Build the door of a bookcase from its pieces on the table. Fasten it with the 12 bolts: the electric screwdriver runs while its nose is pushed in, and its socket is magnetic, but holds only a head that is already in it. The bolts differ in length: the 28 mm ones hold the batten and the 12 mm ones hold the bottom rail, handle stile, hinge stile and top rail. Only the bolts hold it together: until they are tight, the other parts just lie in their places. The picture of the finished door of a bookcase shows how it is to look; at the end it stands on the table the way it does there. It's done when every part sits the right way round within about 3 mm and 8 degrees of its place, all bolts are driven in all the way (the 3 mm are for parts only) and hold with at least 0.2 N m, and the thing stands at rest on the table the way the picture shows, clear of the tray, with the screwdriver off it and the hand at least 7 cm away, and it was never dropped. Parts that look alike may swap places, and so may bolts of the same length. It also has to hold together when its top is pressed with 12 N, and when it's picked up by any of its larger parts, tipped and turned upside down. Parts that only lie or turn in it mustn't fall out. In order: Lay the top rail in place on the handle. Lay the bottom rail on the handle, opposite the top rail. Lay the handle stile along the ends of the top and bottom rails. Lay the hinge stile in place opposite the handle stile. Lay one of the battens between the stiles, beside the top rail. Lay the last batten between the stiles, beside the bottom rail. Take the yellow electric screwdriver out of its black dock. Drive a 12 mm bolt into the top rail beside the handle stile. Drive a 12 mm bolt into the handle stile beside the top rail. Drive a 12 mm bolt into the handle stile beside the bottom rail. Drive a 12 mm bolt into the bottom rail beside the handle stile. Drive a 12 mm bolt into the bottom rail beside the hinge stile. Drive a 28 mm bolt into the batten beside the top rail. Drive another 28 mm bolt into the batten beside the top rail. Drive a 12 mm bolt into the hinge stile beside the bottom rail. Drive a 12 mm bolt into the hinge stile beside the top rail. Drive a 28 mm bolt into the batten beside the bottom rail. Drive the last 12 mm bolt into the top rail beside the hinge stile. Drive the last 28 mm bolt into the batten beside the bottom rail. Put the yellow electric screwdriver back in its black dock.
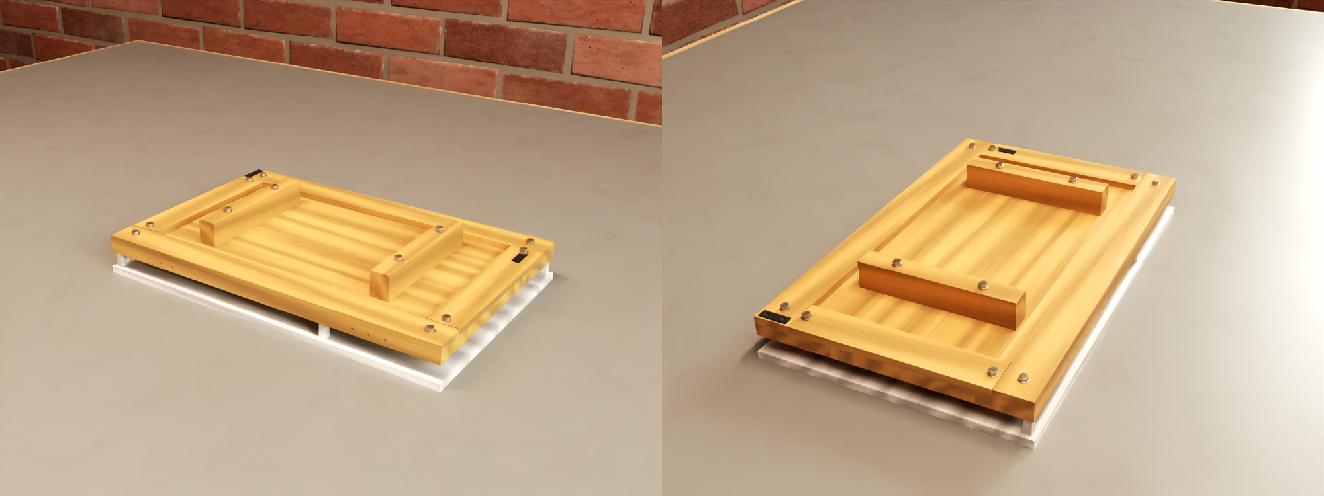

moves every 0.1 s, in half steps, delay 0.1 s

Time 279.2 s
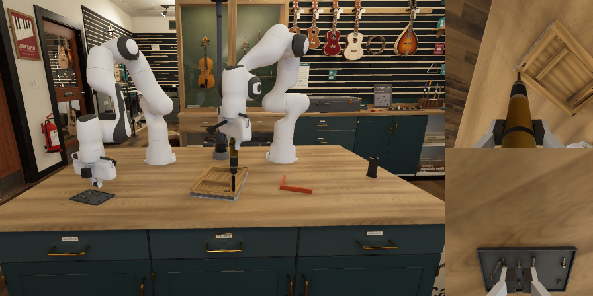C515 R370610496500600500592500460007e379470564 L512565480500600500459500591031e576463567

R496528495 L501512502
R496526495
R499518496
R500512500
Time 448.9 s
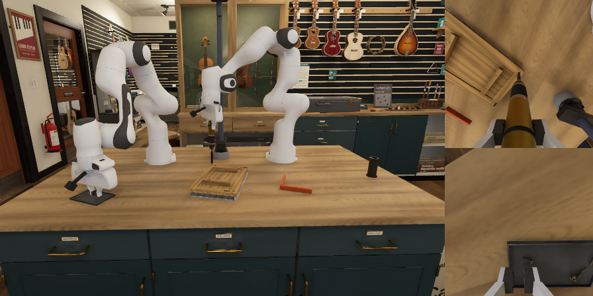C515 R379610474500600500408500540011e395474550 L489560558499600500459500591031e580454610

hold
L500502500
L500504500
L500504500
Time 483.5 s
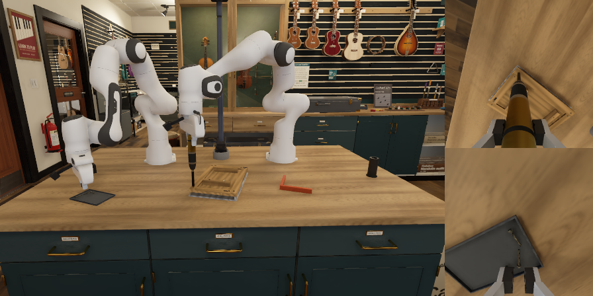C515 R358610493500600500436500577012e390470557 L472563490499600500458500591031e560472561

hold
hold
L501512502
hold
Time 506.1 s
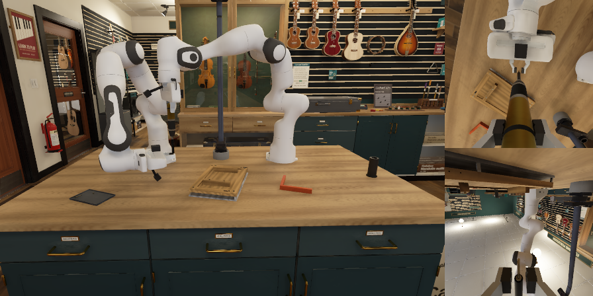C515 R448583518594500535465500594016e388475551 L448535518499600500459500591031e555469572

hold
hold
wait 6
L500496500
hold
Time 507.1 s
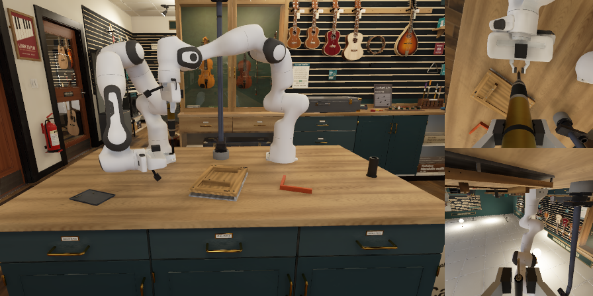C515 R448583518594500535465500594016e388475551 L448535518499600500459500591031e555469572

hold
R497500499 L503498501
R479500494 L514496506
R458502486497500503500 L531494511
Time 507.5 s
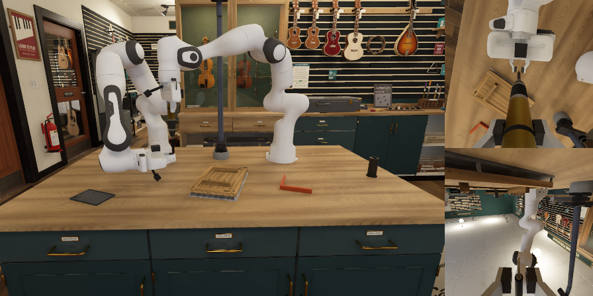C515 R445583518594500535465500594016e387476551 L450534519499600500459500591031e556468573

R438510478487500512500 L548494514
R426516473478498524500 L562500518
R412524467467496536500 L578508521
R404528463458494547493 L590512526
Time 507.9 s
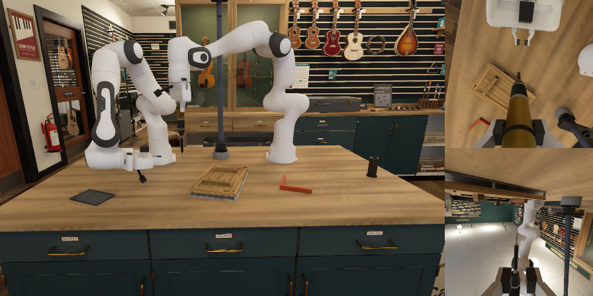C515 R430587512592520535463508592016e387473555 L462535523498600500459500591031e565460581

R398530463456490552500 L598512526
R396528462456488552500 L602512524
R394530462456486554500 L601514521
R394528462459484555500 L598514519
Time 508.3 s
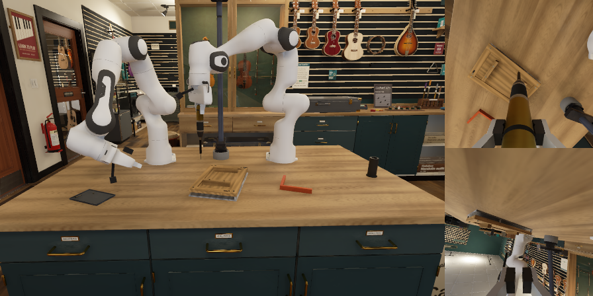C515 R408593504574562528450521584008e391467561 L483539528498600499459500591031e576454597

R394530462461480556500 L598514524
R391528461461478556500 L596514526
R391528461464478558500 L586518525
R394528462468478556500 L572522521e537502543
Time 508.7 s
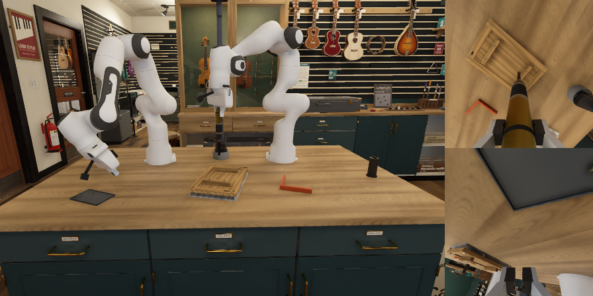C515 R384599496539591515430519569008e393465563 L503543533498600499459500591031e586453613

R406526467473478553500 L554526517
R416522474475480548500 L538528513
R438528478482484537500 L521522508
R457536484489490526500 L510514505
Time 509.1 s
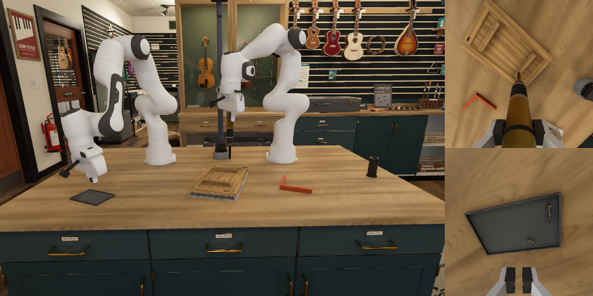C515 R365605490505600502417503555008e393467560 L512549536499600499458500591031e590454617

R481532491494494514500 L503506501
R493522498496498508500
R502514499
hold
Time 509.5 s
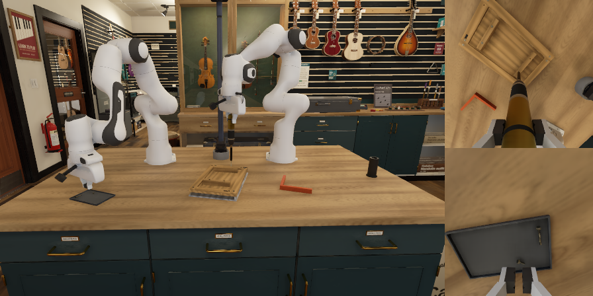C515 R363609489500600500416500554008e392470556 L512549536499600499458500591031e589454617

hold
hold
hold
hold
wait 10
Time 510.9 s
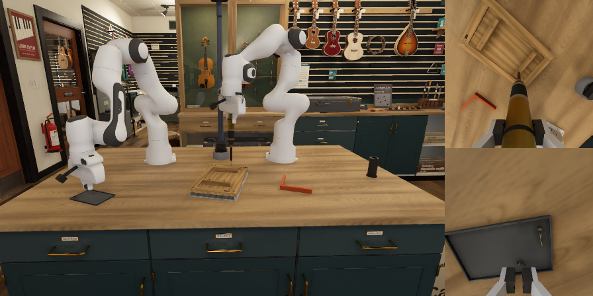C515 R363609489499600500416499554008e392470555 L512549536499600499458500591031e589454617

hold
hold
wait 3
R501502502500500500506
R507510510 L506504505
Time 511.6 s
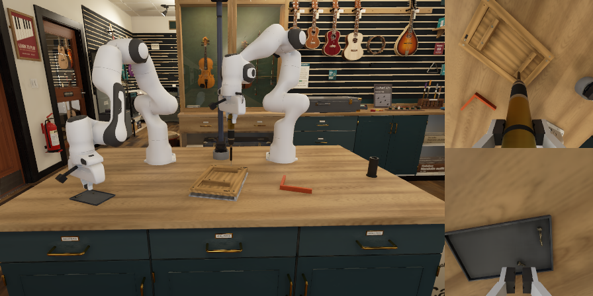C515 R364610489499600500416499554012e392470555 L512549536499600499458500591031e589454617

R513520521 L509508508
R515524520 L506510505
R509522516 L503508501
R504518507 L502506499
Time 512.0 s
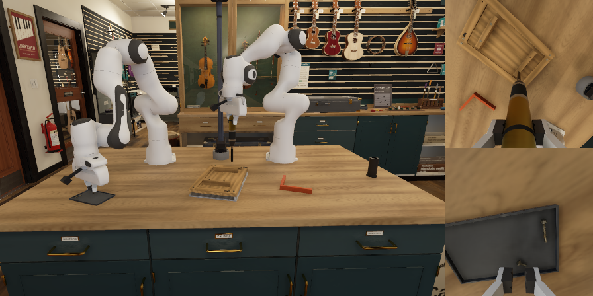C515 R366614493499600500416499554014e392471554 L514552537499600499459500591031e590454617

R501514504 L500504500
L500504500
R502502499 L500504500
R505500496
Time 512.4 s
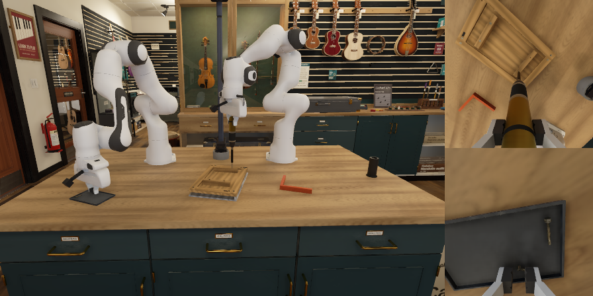C515 R366616493499600500416499554014e392472553 L514552537499600499459500591031e589454617

R510500493
R512500492
R512500492
R510500493
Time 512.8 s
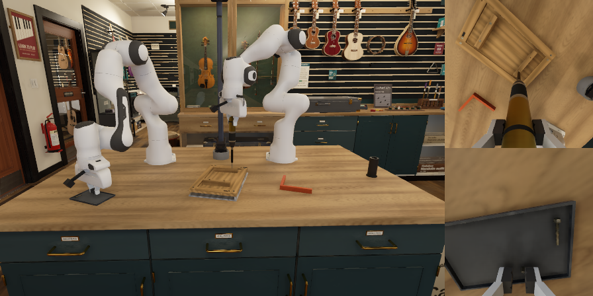C515 R369616492499600500416499554014e393473552 L514552537499600499459500591031e589454617

R510500493
R512500492
R512500492
R512500492
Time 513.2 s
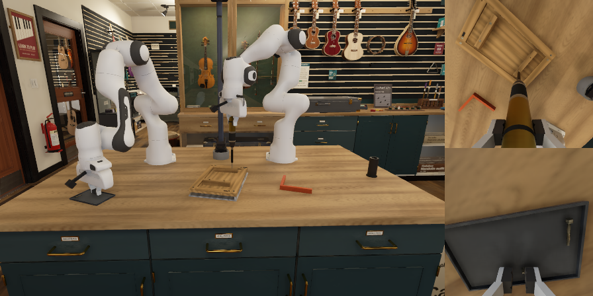C515 R371616490499600500416499554014e394473551 L514552537499600499459500591031e589454617

R511500494
hold
R502498499
R500492500
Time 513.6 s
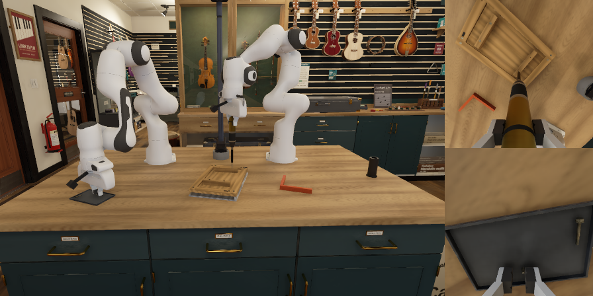C515 R372615489499600500416499554014e395473551 L514552537499600499459500591031e589454617

R498484501500502500500
R495484504500516500500
R493490504500530500500
R491494505500536500500
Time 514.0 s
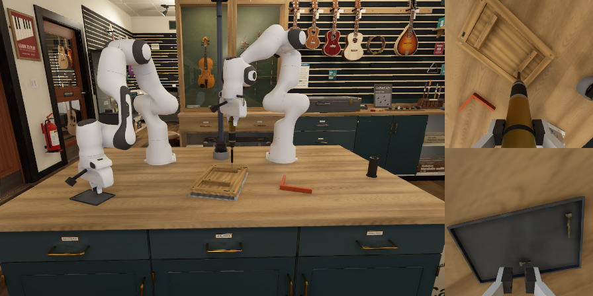C515 R372613490499600500423499563014e396471553 L514552537499600499458500591031e589454617

R492494507500538500500
R492494507500536500500
R492494507500536500500
R492494507500536500500
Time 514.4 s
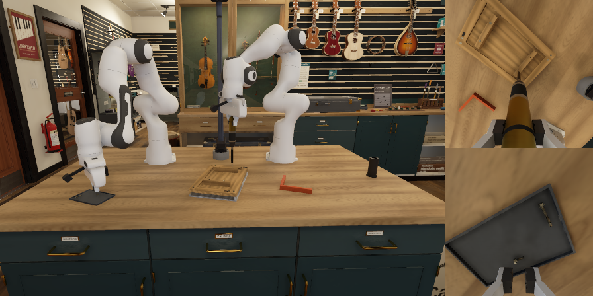C515 R369611492500600500446500584014e397470554 L514552537499600499458500591031e589454617

R492494507500536500500
R493494504502536499500
R491494505502536499500
R493494504500536500500
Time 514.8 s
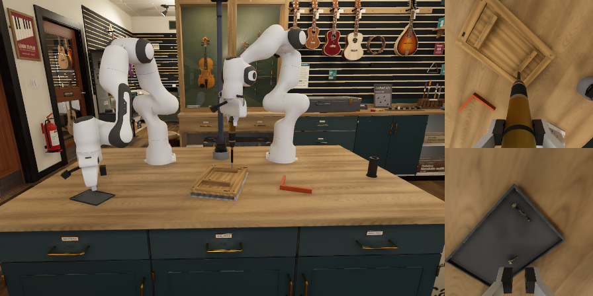C515 R368610493500600501468500595014e399470554 L514552537499600499459500591031e589454617

R492496507500536500500
R495498504500536500500
R499498503500536500500
R500500500500536500500
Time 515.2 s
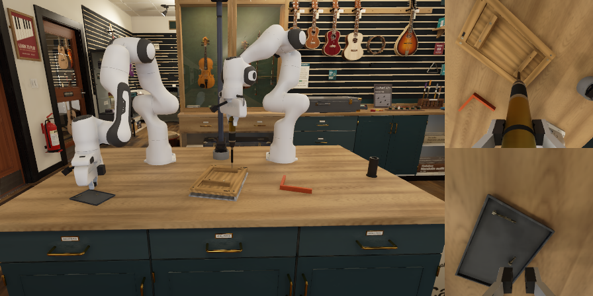C515 R367610494500600500499500600014e400469555 L514552537499600499458500591031e589454617

R502500499500536500500
R500500500501536502500
R500500500501536502500
R500500500500536500500
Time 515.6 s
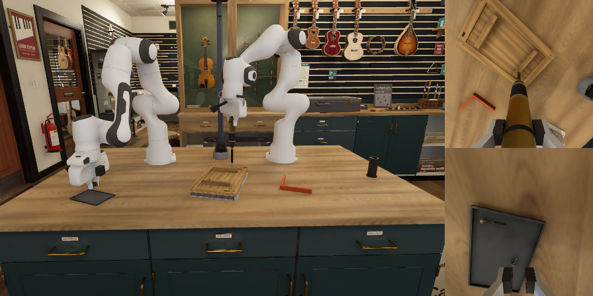C515 R367610494500600500523500597014e403469554 L514552537499600499459500591031e589454617

R500500500500536500500
R500500500500536500500
R500500500500536500500
R500500500500536500500
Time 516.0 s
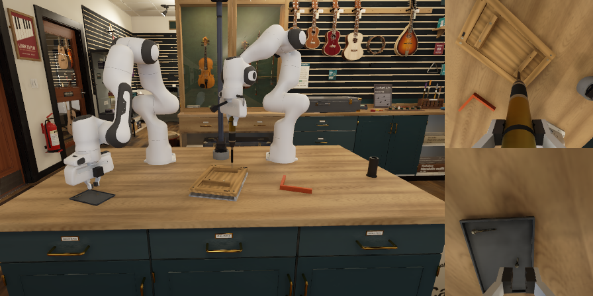C515 R367610494500600500549500587014e405470553 L514552537499600499458500591031e589454617

R500500500500532500500
R500500500500520500500
hold
hold
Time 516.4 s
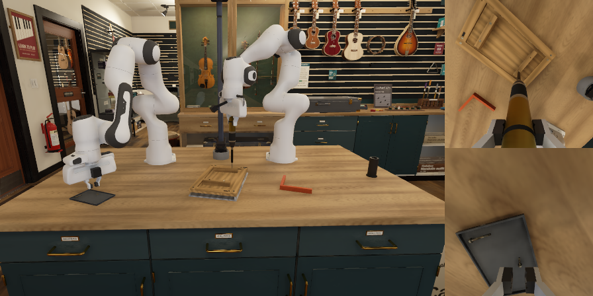C515 R367610493500600500563500578014e406470553 L514552537499600499459500591031e589454617

hold
Re517504495
hold
hold
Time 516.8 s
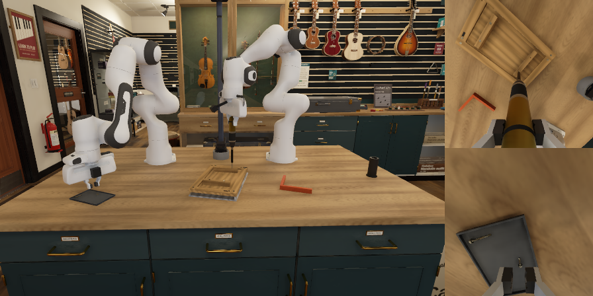C515 R367610493500600500562500578014e408470552 L514552537499600499459500591031e589454617

hold
L501502502
L501498502
L501494502
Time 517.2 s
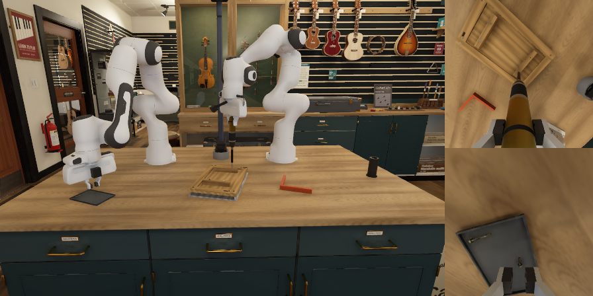C515 R367610493500600500562500578014e408470552 L514552537499600499458500591031e590454617

hold
hold
hold
L500500500
L500504500
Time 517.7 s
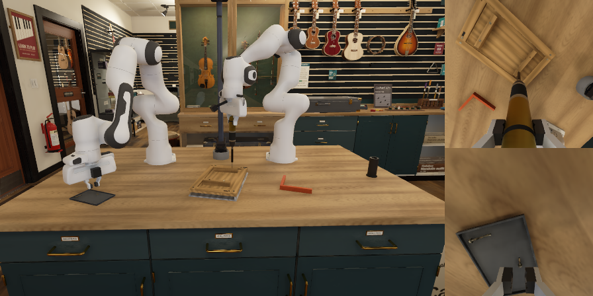C515 R367610494500600500562500578014e408470552 L514552537499600499458500591031e590454617

L500506500
hold
hold
hold
